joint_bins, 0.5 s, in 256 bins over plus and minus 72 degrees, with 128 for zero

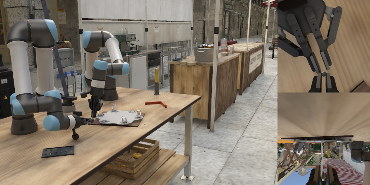R joints -34 17 134 84 37 19, 429 -275 77, 0 97 -24, -100 0 0, 12. L joints 46 37 78 121 78 -63, 434 -236 110, -8 -21 -97, -94 35 0, 6. Camera 1423 -1412 576, -49 84 -23, 86 50 -2

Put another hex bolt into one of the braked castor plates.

122 121 125 133 140 98 36 129 121 135 127 133 163 0
